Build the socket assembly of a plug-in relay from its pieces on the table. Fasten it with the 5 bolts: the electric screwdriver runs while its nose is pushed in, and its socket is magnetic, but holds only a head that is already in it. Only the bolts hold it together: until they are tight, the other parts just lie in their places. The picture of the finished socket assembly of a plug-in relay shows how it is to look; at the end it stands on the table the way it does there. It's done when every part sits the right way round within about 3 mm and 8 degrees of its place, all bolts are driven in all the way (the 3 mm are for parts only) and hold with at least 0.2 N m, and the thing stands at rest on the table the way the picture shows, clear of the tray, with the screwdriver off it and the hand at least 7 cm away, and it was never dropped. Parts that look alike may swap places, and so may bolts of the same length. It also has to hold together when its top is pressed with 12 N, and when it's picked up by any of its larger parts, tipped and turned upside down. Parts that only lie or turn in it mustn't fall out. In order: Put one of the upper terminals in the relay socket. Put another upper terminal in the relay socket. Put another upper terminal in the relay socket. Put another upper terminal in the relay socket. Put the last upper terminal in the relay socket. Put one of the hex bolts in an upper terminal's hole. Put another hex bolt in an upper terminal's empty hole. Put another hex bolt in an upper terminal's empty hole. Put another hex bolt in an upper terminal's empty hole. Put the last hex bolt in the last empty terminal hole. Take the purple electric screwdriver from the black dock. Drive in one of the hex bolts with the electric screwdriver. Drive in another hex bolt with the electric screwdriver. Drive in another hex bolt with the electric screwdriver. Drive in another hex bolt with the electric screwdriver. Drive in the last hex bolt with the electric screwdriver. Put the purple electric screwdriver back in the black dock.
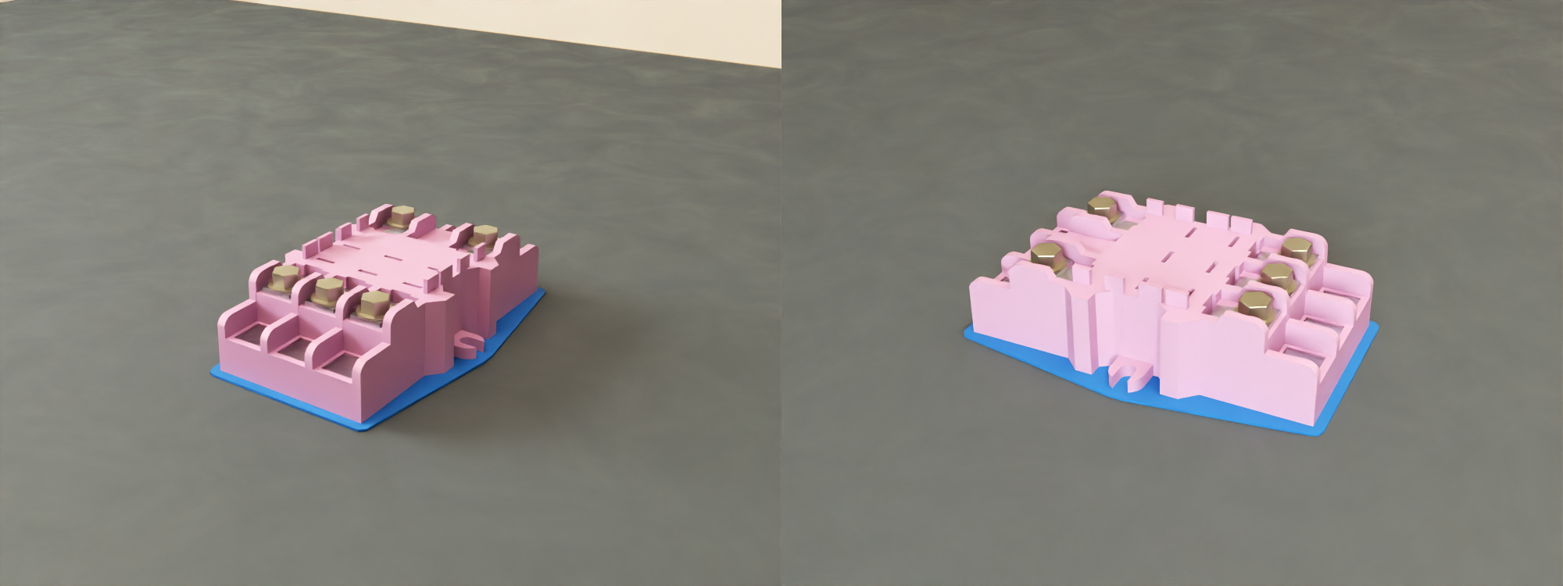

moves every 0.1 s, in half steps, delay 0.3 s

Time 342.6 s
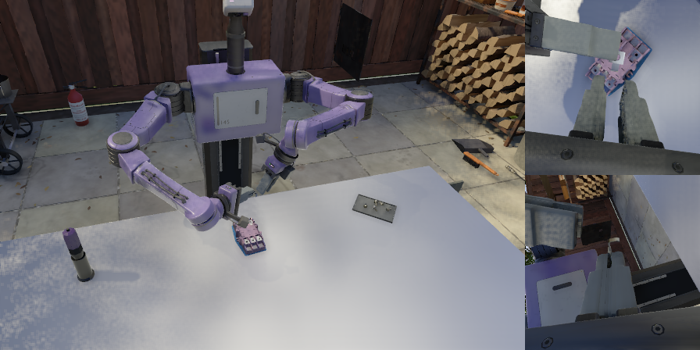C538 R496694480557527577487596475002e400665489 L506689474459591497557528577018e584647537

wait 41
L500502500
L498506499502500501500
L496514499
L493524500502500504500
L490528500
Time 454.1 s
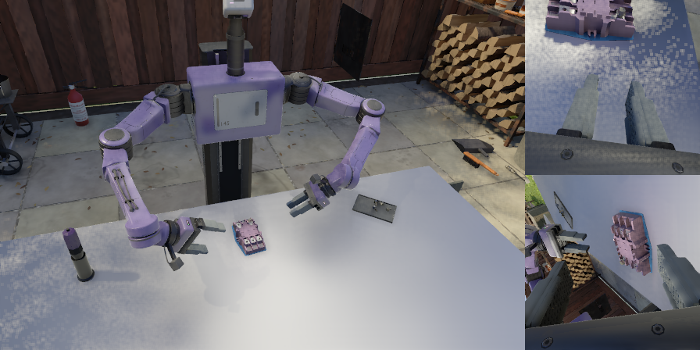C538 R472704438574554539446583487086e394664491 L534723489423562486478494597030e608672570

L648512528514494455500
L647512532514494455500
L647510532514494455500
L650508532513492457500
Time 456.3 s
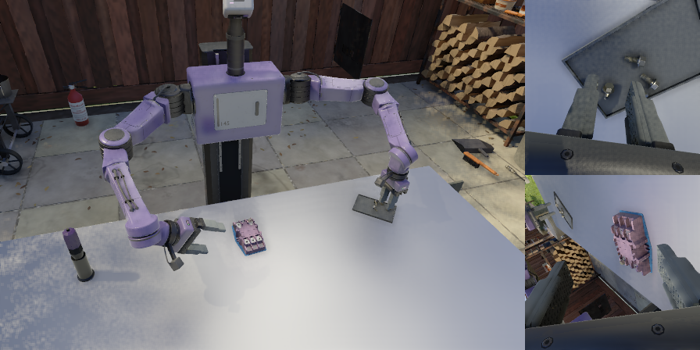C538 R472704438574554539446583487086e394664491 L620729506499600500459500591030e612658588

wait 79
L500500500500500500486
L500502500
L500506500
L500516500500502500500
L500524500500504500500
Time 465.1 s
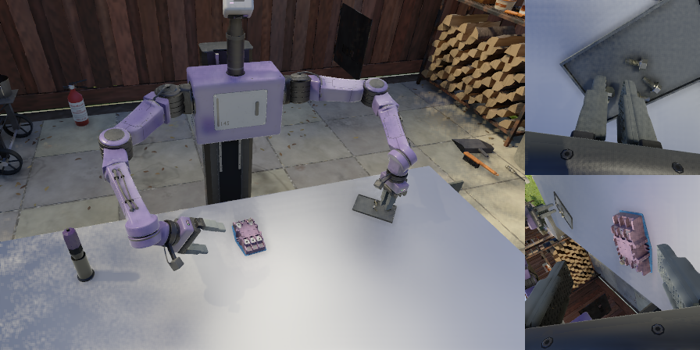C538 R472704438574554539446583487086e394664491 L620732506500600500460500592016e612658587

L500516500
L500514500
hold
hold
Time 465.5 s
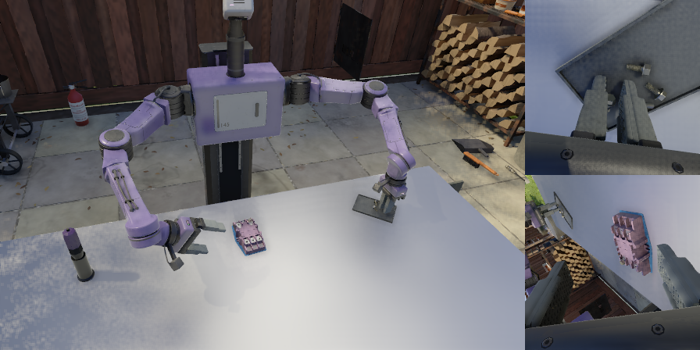C538 R472704438574554539446583487086e394665491 L620735506499600500461500592016e612660587

hold
L500500500500500500484
hold
hold
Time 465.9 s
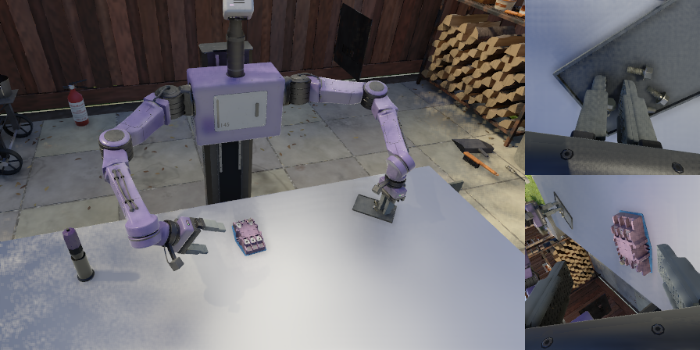C538 R472704438574554539446583487086e394665491 L620737506499600500461500592016e612661586

hold
hold
hold
hold
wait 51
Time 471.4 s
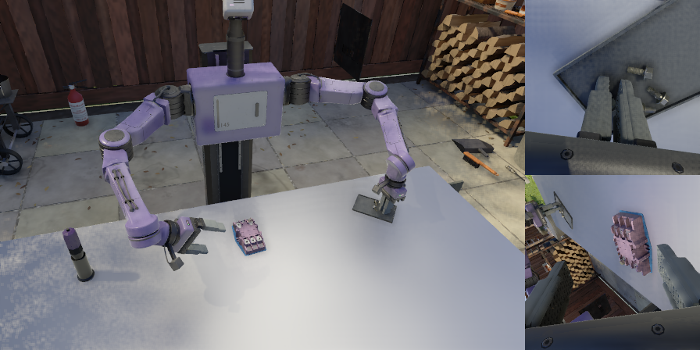C538 R472704438574554539446583487086e394665491 L620737506499600500461500592010e612661586

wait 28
L500498500
L502494501
L497486500
L492474497
L475466491501504506500
L451464482502506514500
L421470472502510524500
L395480462501512531500
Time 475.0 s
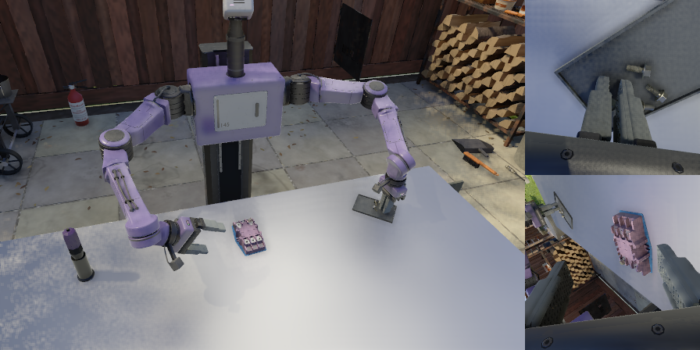C538 R472704438574554539446583487086e394665491 L620735506499600500461500592010e612660587

L376488455502514537500
L365492452501514541500
L362490450500514543500
L361488451498514542500
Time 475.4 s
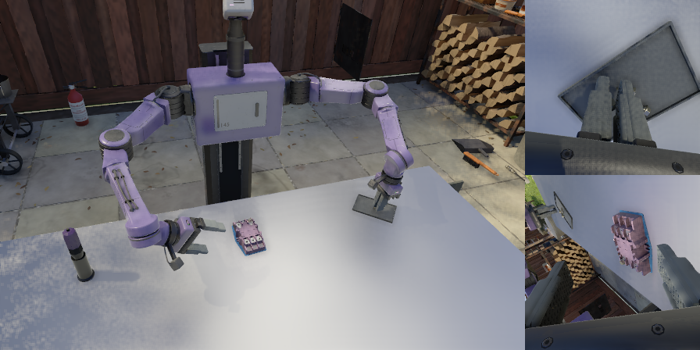C538 R472704438574554539446583487086e394665491 L610730502489599501466495594010e612659583

L361486451497514540500
L361484451497514540500
L361484451496512542500e478528443
L361486451496512542500
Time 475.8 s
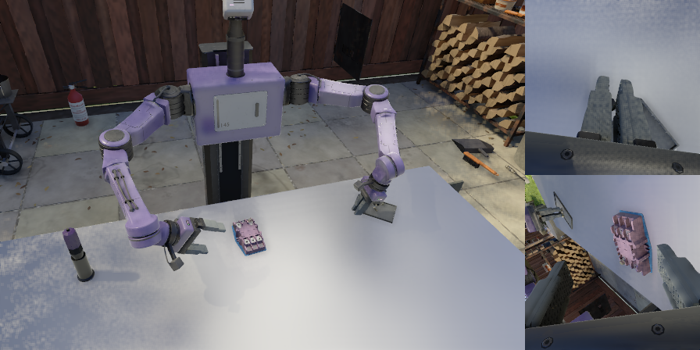C538 R472704438574554539446583487086e394665491 L588729494468595504475488596010e610659574

L361486451494512544500
L364486451493512542500
L364484451493510542500
L365482449493510542500
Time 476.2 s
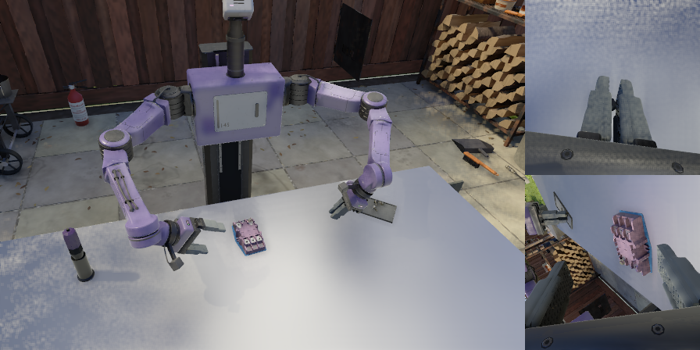C538 R472705438574554539446583487086e394665491 L565726486448585506486485598010e606663564

L365480449493510542500
L365482449491510541500
L365484449490508543500
L366486448490506543500
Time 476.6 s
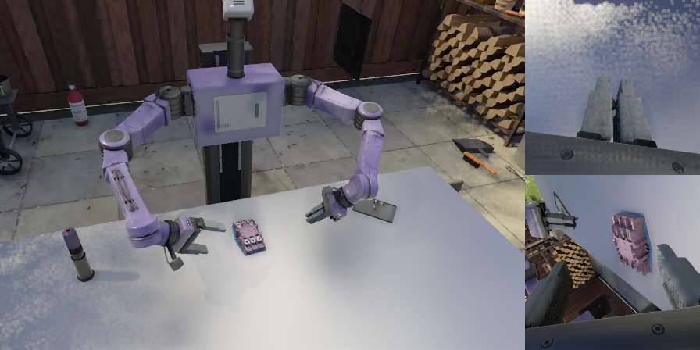C538 R472704438574554539446583487086e394665491 L543724478430571507496486599010e601668554

L366486448490504543500
L368484449490504543500
L374488454490504540500
L389494458490504535500
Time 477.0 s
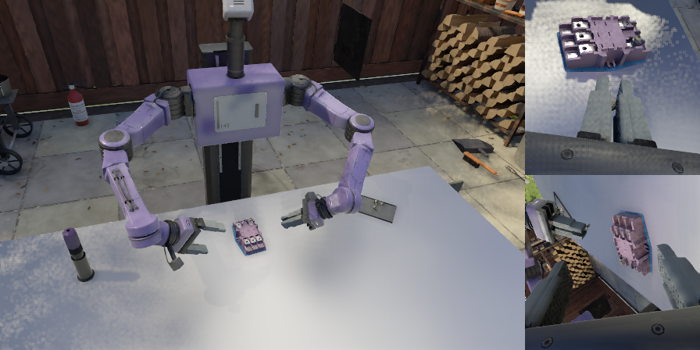C538 R472704438574554539446583487086e394665491 L521721470416553509505490599010e591675544

L414506467492502527500
L443518476494500518500
L470522487497498510500
L488520493
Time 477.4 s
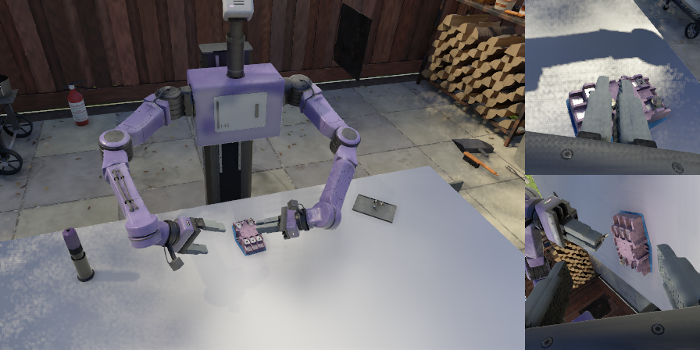C538 R472704438574554539446583487086e394665491 L500719462406534510509497600010e577683535

L497514498
hold
hold
hold
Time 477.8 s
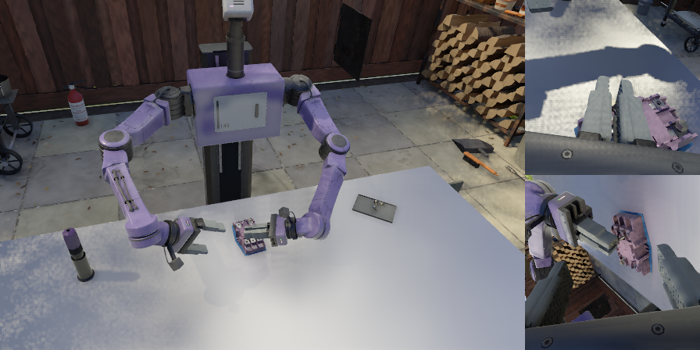C538 R472704438574554539446583487086e394665491 L493721459404526509510500600010e570688533

L500500500
hold
hold
hold
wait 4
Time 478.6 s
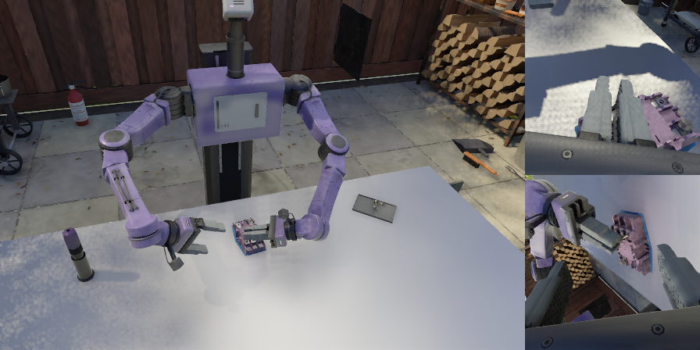C538 R472704438574554539446583487086e394665491 L493722459404526509509500600010e569688533

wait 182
L500502500
L501506498
L501510498
L501512498
L500512500
hold
L500508500
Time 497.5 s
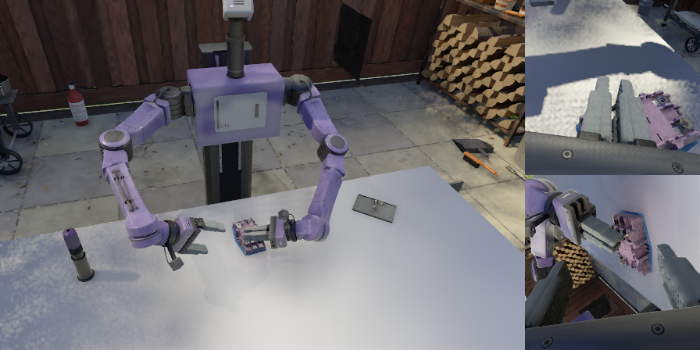C538 R472704438574554539446583487086e394665491 L493723459404526509509500600010e569688532

L502508501
L502510501
hold
hold
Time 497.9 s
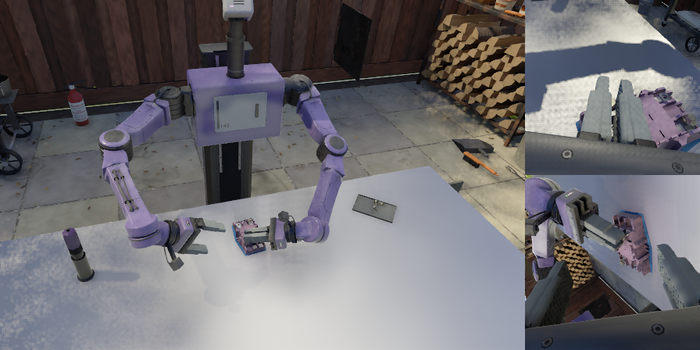C538 R472704438574554539446583487086e394665491 L493725459404526509509500600010e568689532

L499502502
hold
hold
L500502500
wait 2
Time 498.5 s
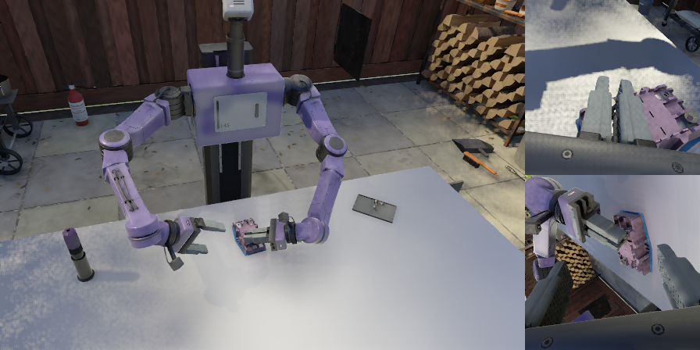C538 R472704438574554539446583487086e394665491 L493726459404526509509500600010e568689532

hold
hold
hold
hold
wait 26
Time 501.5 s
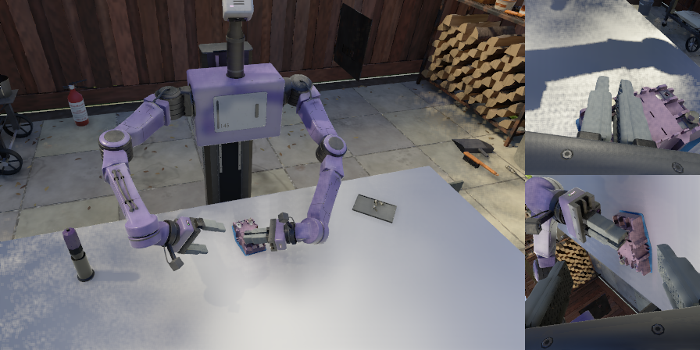C538 R472704438574554539446583487086e394665491 L493726459404526509509500600010e567689532

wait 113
L502500501500500500515
L502500501500500500507
hold
hold
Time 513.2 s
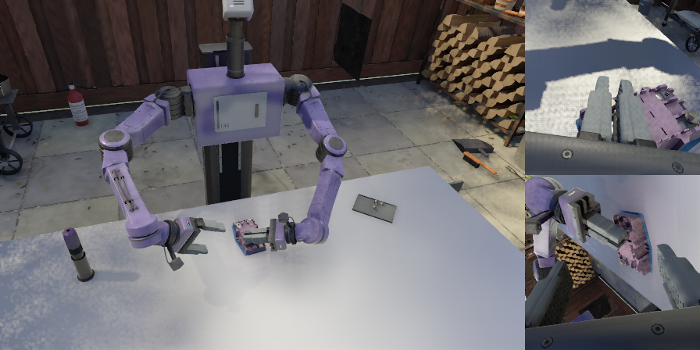C538 R472704438574554539446583487086e394665491 L493726459404526509509500600010e567689532

hold
L500494500
L500488500501500498500
L504476501
L517468508508498493500
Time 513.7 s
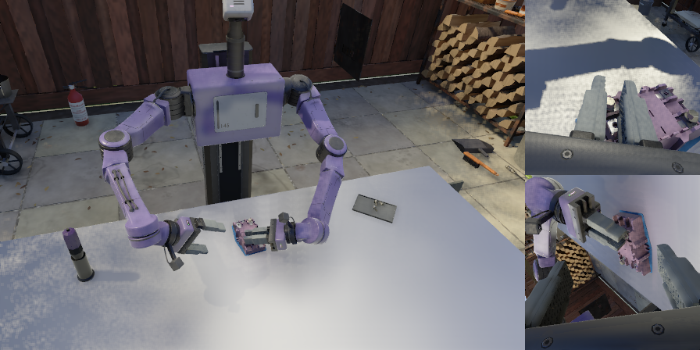C538 R472704438574554539446583487086e394665491 L493726459404526509509500600017e568689532

L539464515515494487500
L568470527525490477513
L595478537537484468500
L617484547544480463500
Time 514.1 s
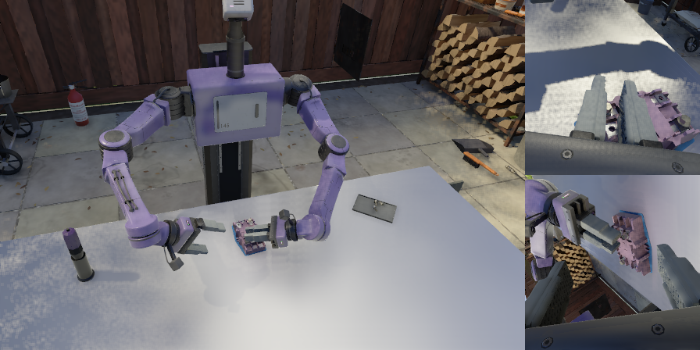C538 R472704438574554539446583487086e394665491 L494722460404528509509498600017e569688533

L629490556549476459500
L633492560550472458500
L635496561550470455500
L636498559547466455500
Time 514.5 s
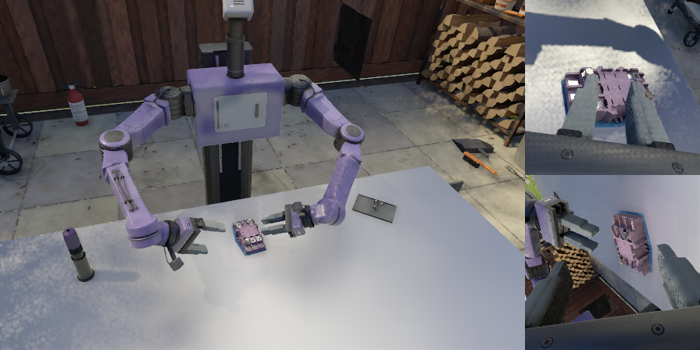C538 R472704438574554539446583487086e394665491 L509719465410542507497478597030e583681539

L637502558546464457500
L639504556544460456500
L639506556541458456500
L637506555539456456500
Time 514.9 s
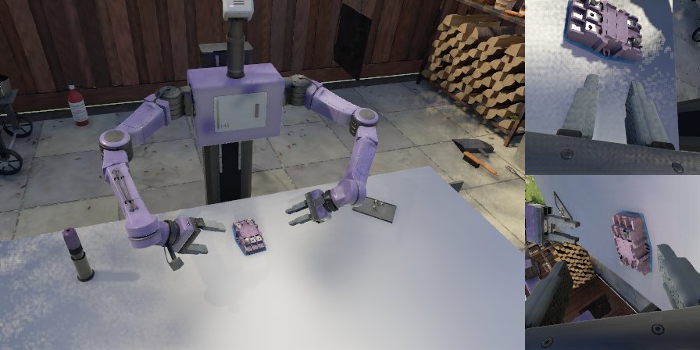C538 R472704438574554539446583487086e394665491 L531718475421561506472456586030e597671549

L637508555536454457500
L636512556534452456500
L637516558531450456500
L638518560529448456500
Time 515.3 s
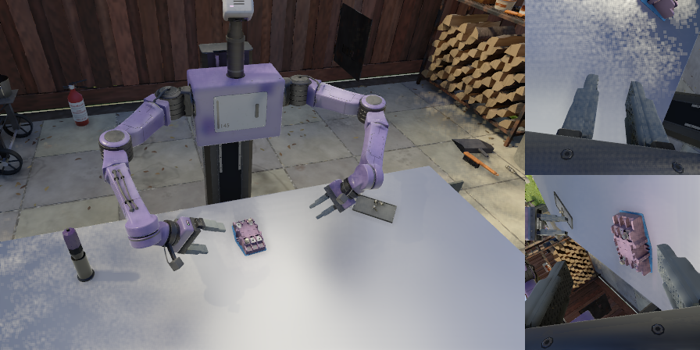C538 R472704438574554539446583487086e394665491 L554719484437577504443449564030e605663561

L641518560524446458500
L642518558520444457500
L641520556517444458500
L640522554514442458500
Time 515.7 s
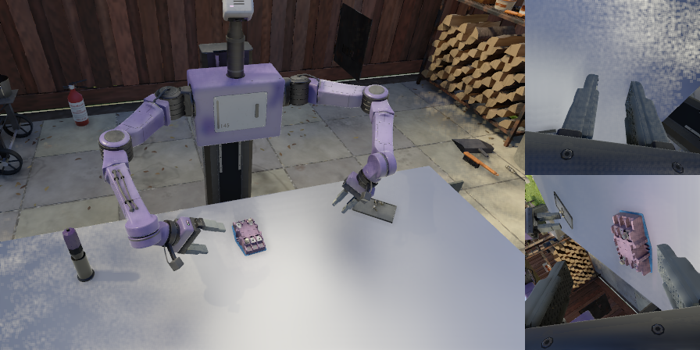C538 R472704438574554539446583487086e394665491 L576721493456590503417458536030e609658572

L640524554512442459500
L634524552510444460500
L623524549505448464500
L600522541503456470500
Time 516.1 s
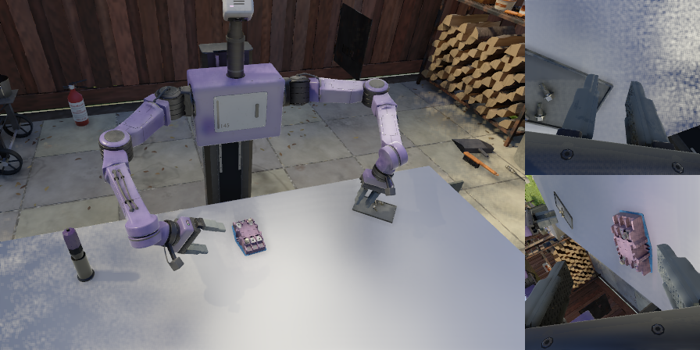C538 R472704438574554539446583487086e394665491 L598724502477597501403477504030e611657583

L571514529501470478500
L542508517501482486500
hold
hold
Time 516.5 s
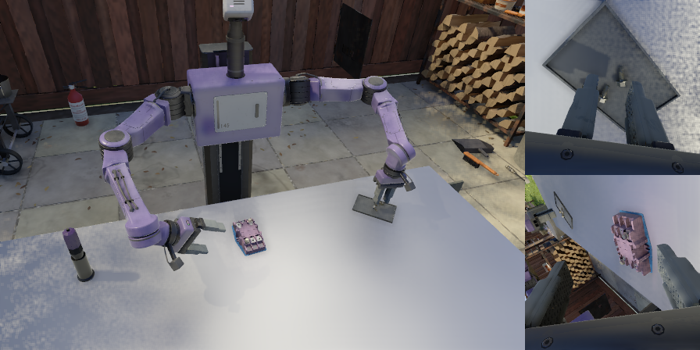C538 R472704438574554539446583487086e394665491 L617728510495600500403495475030e612658591

L503500500
hold
hold
hold
hold
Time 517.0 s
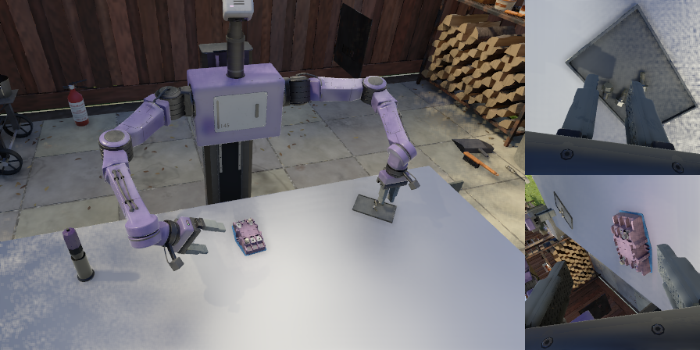C538 R472704438574554539446583487086e394665491 L621729511500600500405500470030e612658593

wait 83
L500500500500500500486
L500502500
L500506500
L502514501500502500500
L502524501
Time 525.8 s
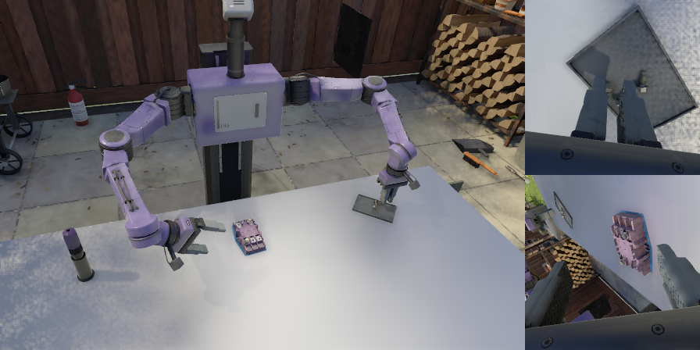C538 R472704438574554539446583487086e394665491 L621729511500600500405500470016e612658593

L502528501
L502528501500502500500
L502524501
L502522501
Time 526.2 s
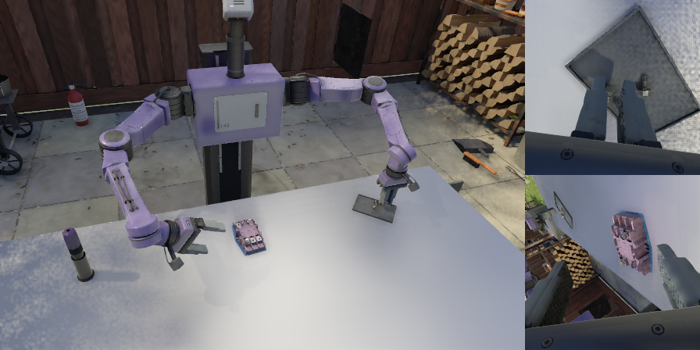C538 R472704438574554539446583487086e394665491 L621731511500600500404500471016e612659592

L500516500
L500512500
hold
hold
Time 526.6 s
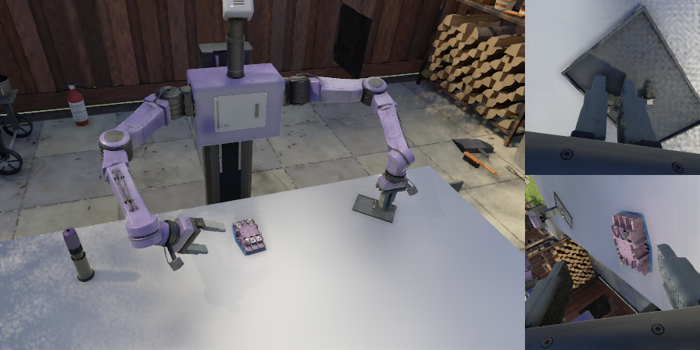C538 R472704438574554539446583487086e394665491 L621736511500600500404500472016e612659592

hold
L500500500500500500484
hold
hold
hold
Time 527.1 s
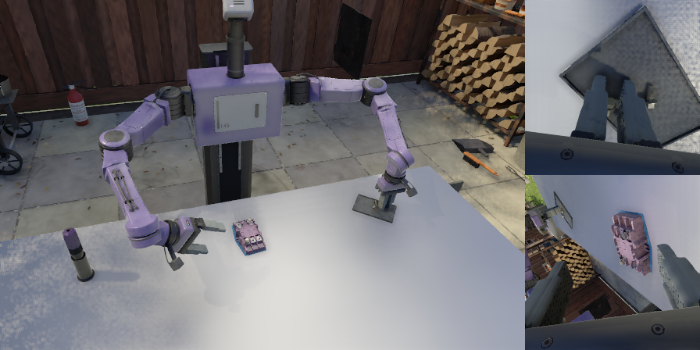C538 R472704438574554539446583487086e394665491 L621737511500600500404500472016e612660591

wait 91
L500498500
L500494500
L498484499
L492474497500504503500
L475468491501512508500
L452466481501522516500
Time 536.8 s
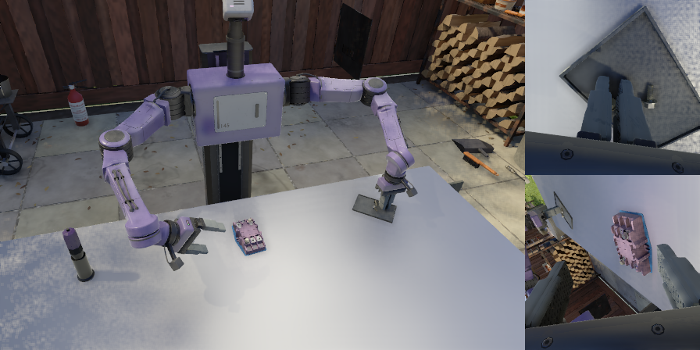C538 R472704438574554539446583487086e394665491 L621737511500600500404500472010e612660591

L420472466499536524500
L396480455498546532500
L376486448495554536500
L366488448492556540500
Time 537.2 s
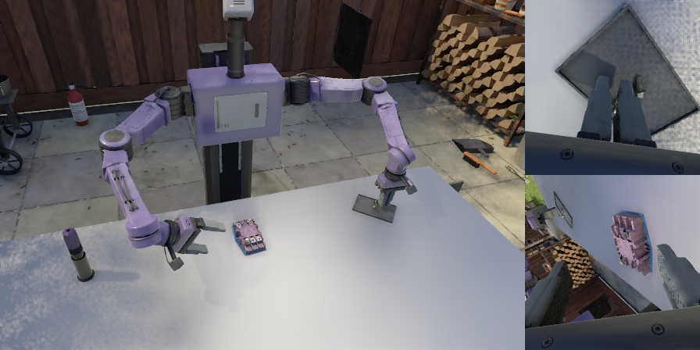C538 R472704438574554539446583487086e394665491 L618732510496600500403497477010e612659591

L365488446488558541500e491508443
L366488448484556543500
L366490448481556544500
L366490445479554544500
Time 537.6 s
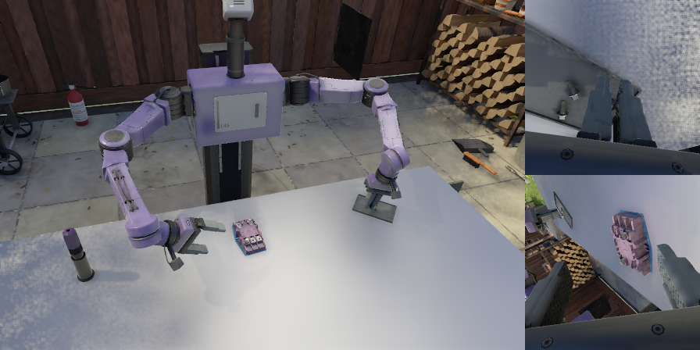C538 R472704438574554539446583487086e394665491 L600729503479598502402479504010e611657583

L366488445476554545500
L366486445471552544500
L367484446469550544500
L366482448466546544500
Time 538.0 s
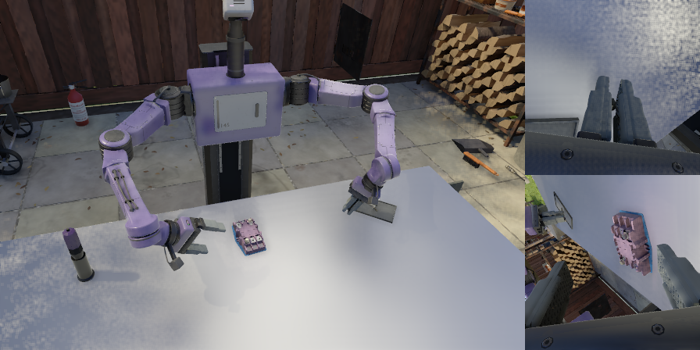C538 R472704438574554539446583487086e394665491 L578727494457590504417459536010e609659573

L366482445463544545500
L366484445460542545500
L369486444459540544500
L369484447457538546500
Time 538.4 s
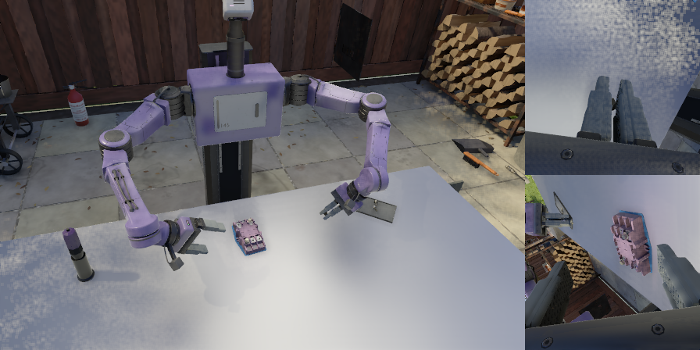C538 R472704438574554539446583487086e394665491 L557725485438578506443449565010e605663562

L371484449455534546500
L369482447452532546500
L367484446450528545500
L367484446450526545500
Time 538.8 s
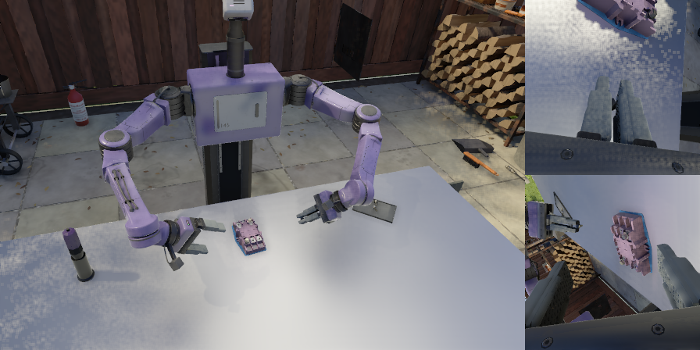C538 R472704438574554539446583487086e394665491 L535722476422562508473455585010e598669551

L376490448453520542500
L391496452456516537500
L420508463467510530500
L449520478478506519500
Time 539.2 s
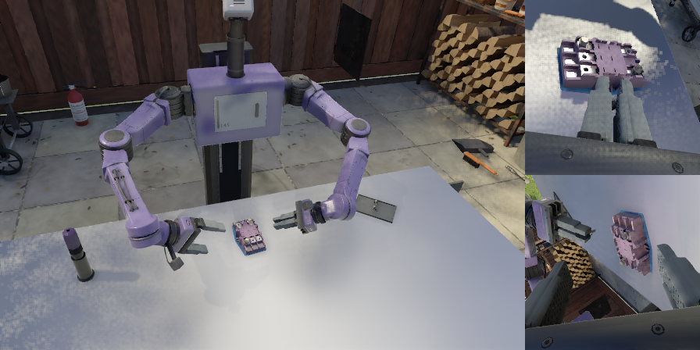C538 R472704438574554539446583487086e394665491 L514720468410543509499476597010e587678541

L476524489487502510500
L491520495
L497512498
hold
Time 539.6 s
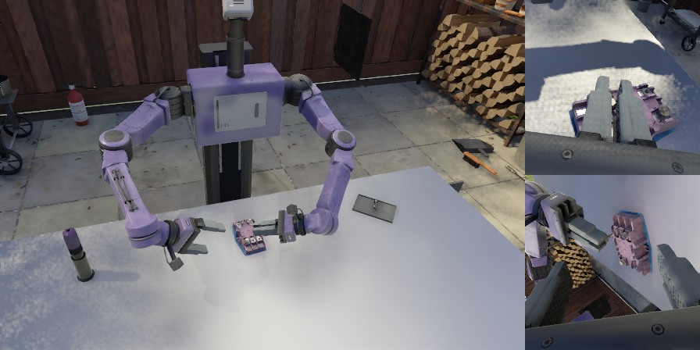C538 R472704438574554539446583487086e394665491 L499720461404527510509497600010e574686534

hold
hold
hold
L502500501
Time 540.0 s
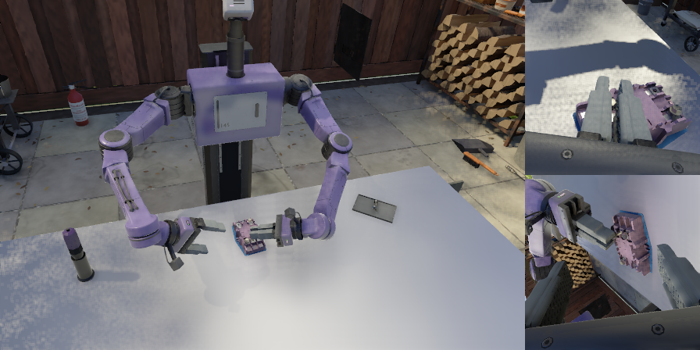C538 R472704438574554539446583487086e394665491 L498723460404526509509500600010e572687534

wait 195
L500502500
L502506501
L502510501
L502512501
L500510503
L500500500500500500500
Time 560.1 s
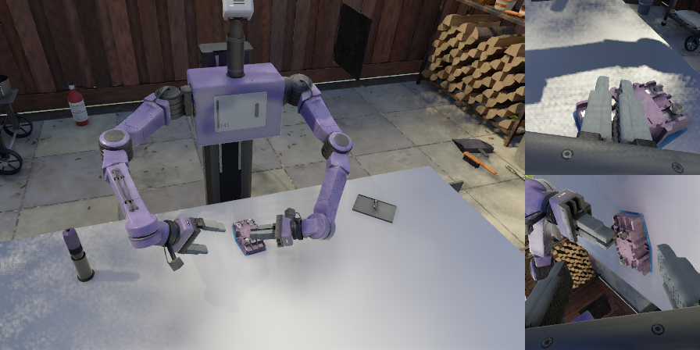C538 R472704438574554539446583487086e394665491 L498723460404526509509500600010e572687534

hold
hold
hold
hold
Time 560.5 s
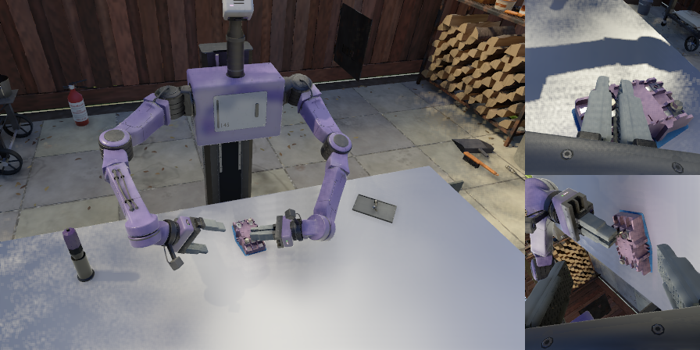C538 R472704438574554539446583487086e394665491 L498724461404526509509500600010e572688534

hold
hold
hold
hold
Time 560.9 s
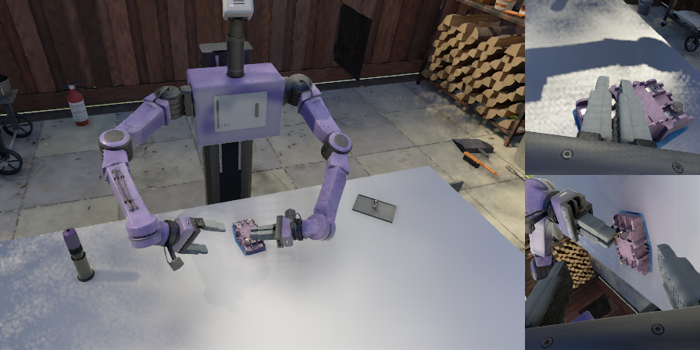C538 R472704438574554539446583487086e394665491 L498724460404526509509500600010e572688534

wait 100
L500498500
L500496500
L502494501
L502496501
L502502501
L500508500
L500512500
L499510502
